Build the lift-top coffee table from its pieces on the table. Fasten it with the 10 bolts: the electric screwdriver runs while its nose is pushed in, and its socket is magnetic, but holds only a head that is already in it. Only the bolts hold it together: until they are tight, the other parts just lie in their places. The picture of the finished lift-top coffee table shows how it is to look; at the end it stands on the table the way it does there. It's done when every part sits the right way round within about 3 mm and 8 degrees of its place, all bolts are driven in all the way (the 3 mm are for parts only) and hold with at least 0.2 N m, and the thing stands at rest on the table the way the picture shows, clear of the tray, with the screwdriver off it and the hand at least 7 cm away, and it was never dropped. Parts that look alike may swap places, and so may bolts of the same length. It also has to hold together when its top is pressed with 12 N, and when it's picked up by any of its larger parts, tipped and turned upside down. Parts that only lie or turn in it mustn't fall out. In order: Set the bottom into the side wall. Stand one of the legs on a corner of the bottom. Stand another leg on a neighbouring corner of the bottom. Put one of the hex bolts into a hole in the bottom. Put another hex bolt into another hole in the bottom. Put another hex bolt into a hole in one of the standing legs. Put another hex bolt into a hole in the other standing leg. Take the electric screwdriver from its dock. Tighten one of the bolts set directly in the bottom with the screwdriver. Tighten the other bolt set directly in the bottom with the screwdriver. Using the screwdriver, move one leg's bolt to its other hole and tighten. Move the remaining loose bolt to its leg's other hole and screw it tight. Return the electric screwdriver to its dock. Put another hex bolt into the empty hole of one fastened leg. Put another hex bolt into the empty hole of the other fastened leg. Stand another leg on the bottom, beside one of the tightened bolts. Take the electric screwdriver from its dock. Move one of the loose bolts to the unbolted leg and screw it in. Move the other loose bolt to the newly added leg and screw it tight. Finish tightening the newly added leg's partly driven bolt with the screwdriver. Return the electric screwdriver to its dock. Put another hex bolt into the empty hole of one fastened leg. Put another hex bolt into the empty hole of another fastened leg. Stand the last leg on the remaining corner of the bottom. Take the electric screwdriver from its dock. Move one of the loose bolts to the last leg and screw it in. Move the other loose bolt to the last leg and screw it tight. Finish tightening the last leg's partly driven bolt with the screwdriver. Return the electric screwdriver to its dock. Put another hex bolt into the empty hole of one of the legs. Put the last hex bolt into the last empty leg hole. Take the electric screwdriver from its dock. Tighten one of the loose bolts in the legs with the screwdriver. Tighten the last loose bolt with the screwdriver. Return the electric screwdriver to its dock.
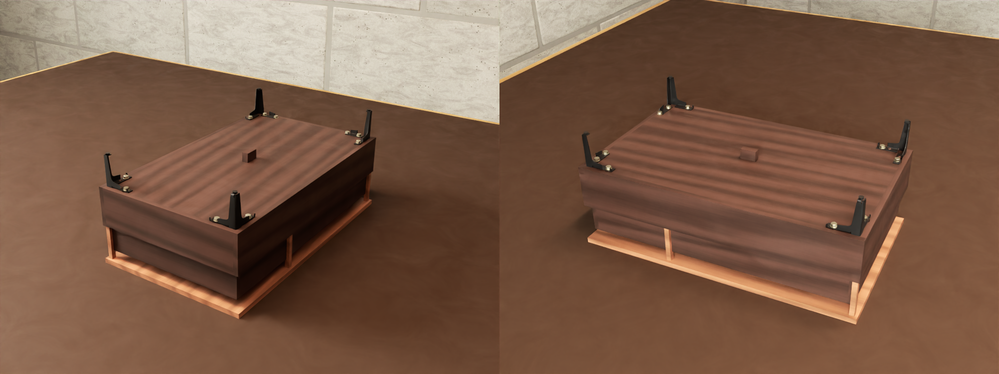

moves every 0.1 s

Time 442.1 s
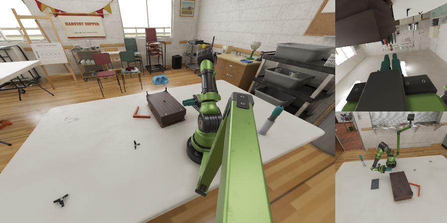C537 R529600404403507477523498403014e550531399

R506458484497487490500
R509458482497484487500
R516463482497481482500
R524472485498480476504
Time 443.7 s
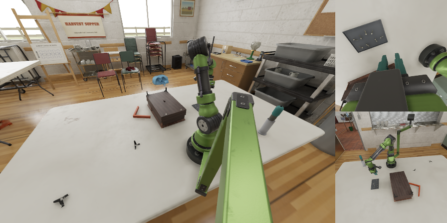C537 R572608430499598479531480407023e535520381

R512540538517504490500
R509541534516504492500
R508540530515503493497
R507536524512502495500
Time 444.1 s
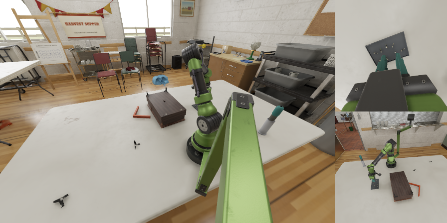C537 R576625444510599500525497403027e531527390

R503531513507502497500
R500524504
R499513500
hold
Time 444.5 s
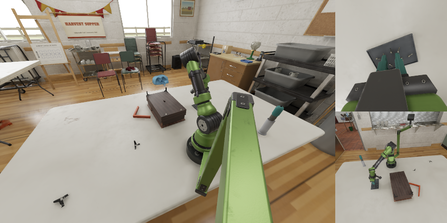C537 R576633446512599504523501403024e530531394

R500501499
hold
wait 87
R500501500500500500490
R499505500500499501500
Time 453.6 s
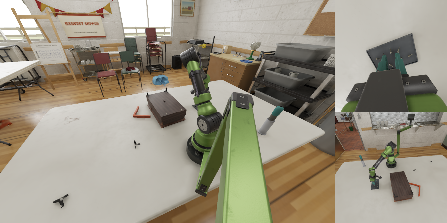C537 R576633446512599504523501403024e530531394

R499509499500498502486
R499511499500498502500
R499512500500498501500
R499510500
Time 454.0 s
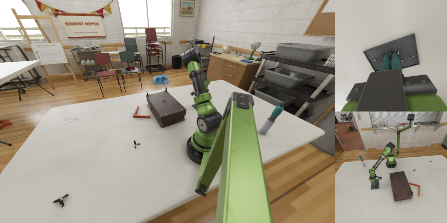C537 R576638446509599504526501403010e532532396

R500508500
hold
hold
R500501500
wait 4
R500501500500500500490
hold
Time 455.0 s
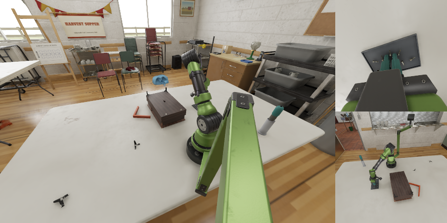C537 R576639445509599504526501404010e532533397

hold
hold
hold
hold
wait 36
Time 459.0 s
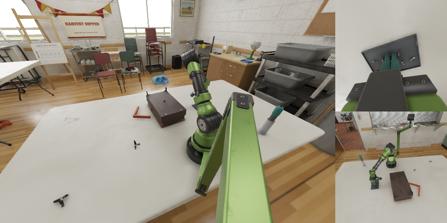C537 R576639445509599504526501404006e532533397

R499494500
R499483501
R492477505501502505500
R480477512502506513500
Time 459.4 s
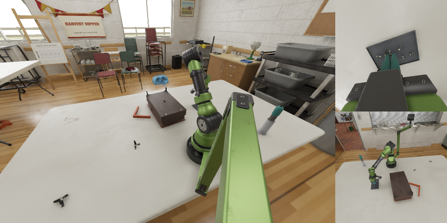C537 R573632447504600505524504403006e532530394

R468479517503509520500
R459480521505511525500
R453481522505512527500
R452481521505513527500
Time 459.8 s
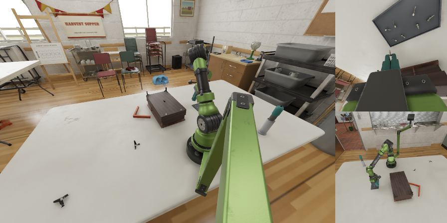C537 R555624456470594513504515401006e538527393

R452481519504513527500
R453480517504512527500
R453479515504512527500
R452478512504512527500
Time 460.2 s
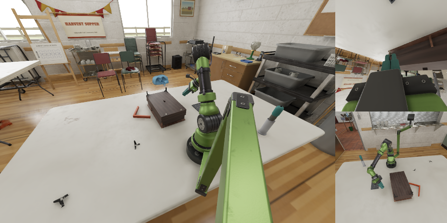C537 R537616462443578525482518403006e542526392

R452478510504512526500
R453479508504512525500
R453479506503512524500
R453478505503512524500
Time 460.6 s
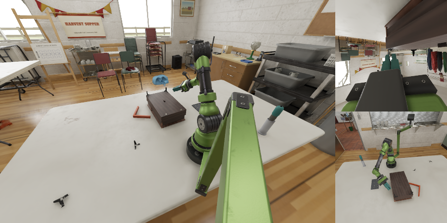C537 R514606466423547543456510411006e541524390

R455481503503512522500
R459487501502511520500
R472499500501507514500
R488513500501503507500
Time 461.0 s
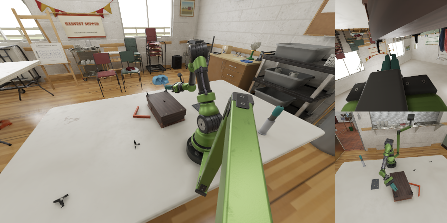C537 R500602467420527554444501417006e537525389

R498515500
R500508500
hold
hold
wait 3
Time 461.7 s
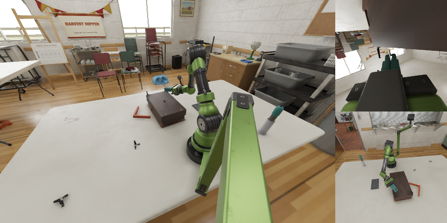C537 R499606467420525555444500417006e536527393

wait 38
R502501503
R505503507500500499500
R507504510
R507504511
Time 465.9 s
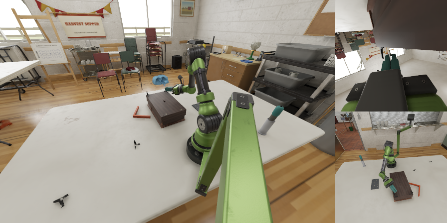C537 R501607469420526555444501417006e537529394

R505505508499500500500
R503505505
R502504503
R501502502
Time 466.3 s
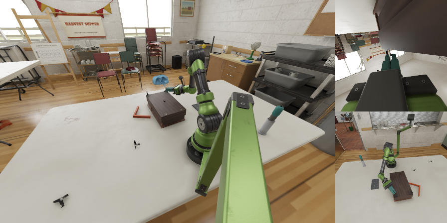C537 R503609472420526554444500417006e537531397

hold
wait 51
R500500499
hold
R499500500501500500500
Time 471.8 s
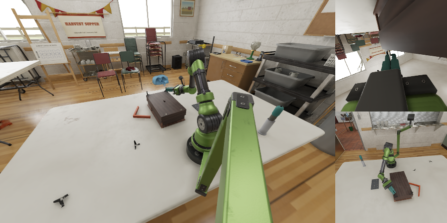C537 R503609472420526554444500417006e537531397

R499500500
hold
hold
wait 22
R500500500500501500500
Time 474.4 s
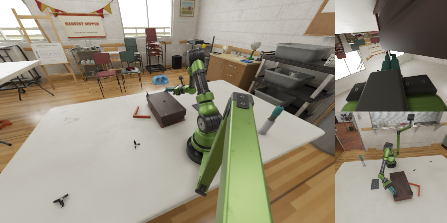C537 R503609472420526555443501418006e537531397

R500501500
R500502500
R500503500500500501500
R500503500
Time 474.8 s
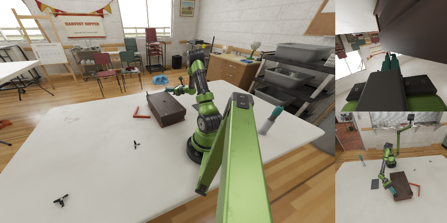C537 R502610472421525555443500418006e537532397

R500504500
R500504500
R500503500
R500503500
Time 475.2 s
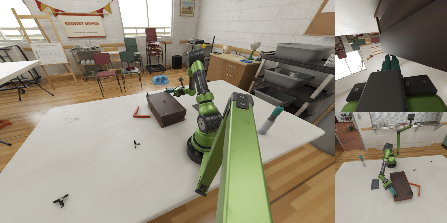C537 R502612472421525555443500418006e537533398

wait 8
R500500500500500500514
R500500500500500500504
hold
hold
hold
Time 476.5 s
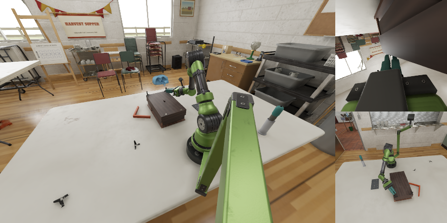C537 R503612472421525555443500418010e537533398

hold
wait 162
R502498499
R504495497
R506490496499500500500
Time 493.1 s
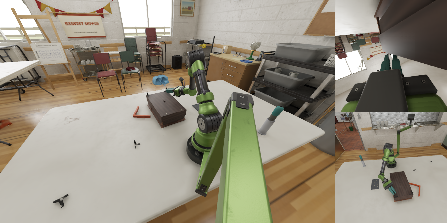C537 R503611472421525555443500418010e537532398

R506486496497500500500
R512489496490500500505
R522500494480500501500
R531508493472502501500
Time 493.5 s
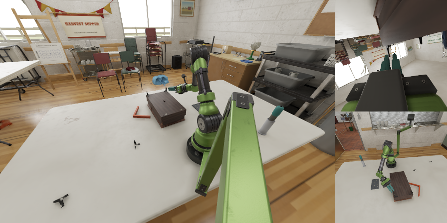C537 R509607469421533551443487419010e540528394

R534512491468504500500
R535513490467507499503
R536514490467509497500
R535514490467511495503
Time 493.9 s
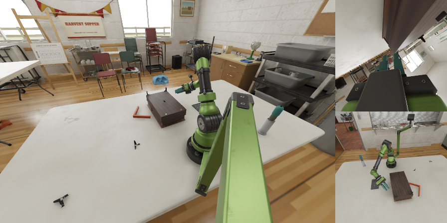C537 R524613465425555537436453440018e542527394

R534513490468513494500
R534512489470515492500
R533512488472517490500
R532511488473519489503
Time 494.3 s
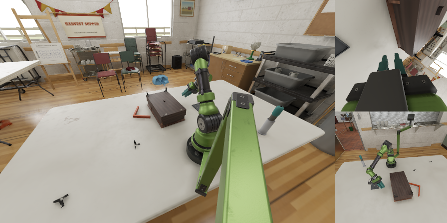C537 R539618460439577521421443480021e540529395

R532511489475521487500
R532511489477522486500
R532510488479523485500
R532509487481523484500
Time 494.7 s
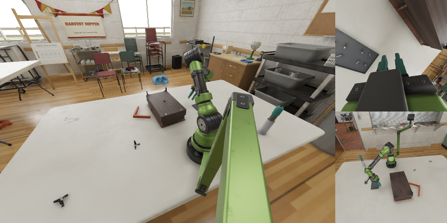C537 R553622455461592508412461526024e534532397

R531508487483524483500
R530509488485525482500
R528511489488524482500
R521515491492518486500
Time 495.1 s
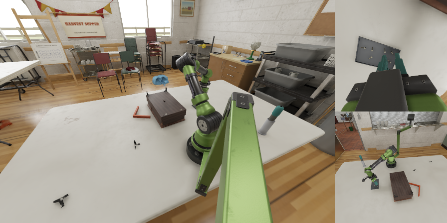C537 R566626450487599495422492562024e525539400

R511520495496509493500
R504518499498503498500
R501509500
R500502500
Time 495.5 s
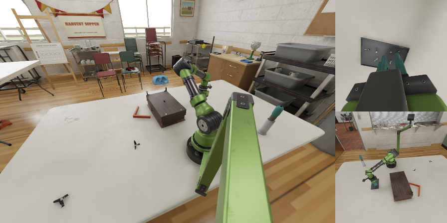C537 R569633449493599492427500569024e523544403

hold
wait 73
R500500500500500500490
R500503500
R500507501500500500486
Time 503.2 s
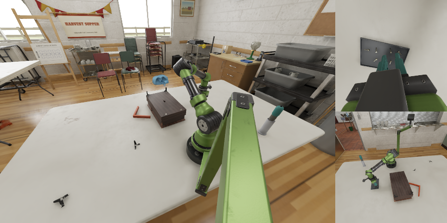C537 R569633449492599492427500568024e523544403

R501511501500500499500
R501512501
R501510501501500500500
R501508501501500500500
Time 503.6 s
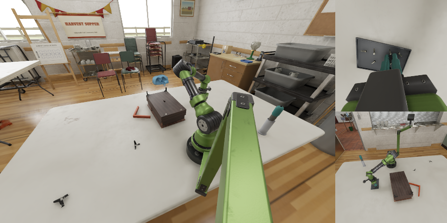C537 R569638449493600493427500568010e523547405

R500506500
hold
hold
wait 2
Re497504501
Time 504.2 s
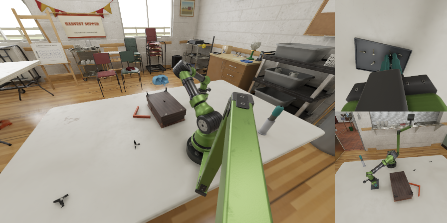C537 R569639449493600493427500568010e523548405

hold
hold
R500500500500500500490
hold
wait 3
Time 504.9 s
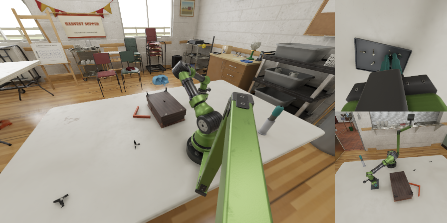C537 R569639449493600493427500568010e522549406

hold
hold
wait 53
R500495500
R500483500
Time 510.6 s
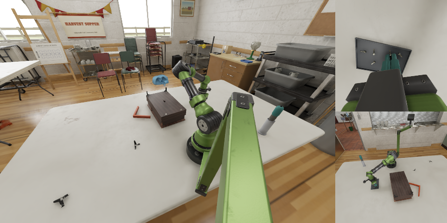C537 R569638449493600493427500568006e522548405

R497473500498495500500
R492468500496485499500
R488465500494476498500
R485462499492471498500
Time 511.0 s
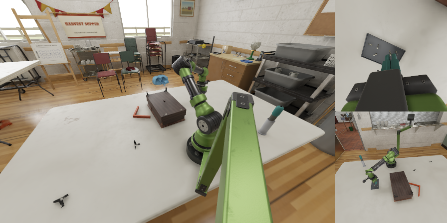C537 R566625449497599487415504552006e522541400

R482461500490468499500
R482461501490467499500
R483463501490467499500
R483467502490467499500
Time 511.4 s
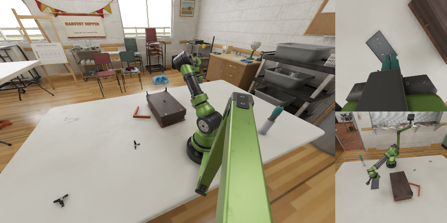C537 R558607449510596473401511499006e522535395

R482470502489467499500
R482473501489467500500
R483475501489468500500
R484476501488468500500
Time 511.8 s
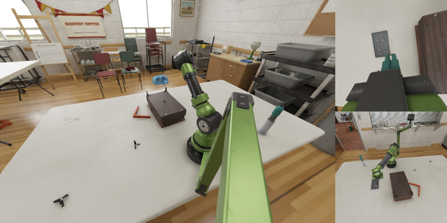C537 R550595450526591467413507451006e522534393

R483477501487467500500
R483480501487467500500
R483482502487468500500
R483483502486469500500
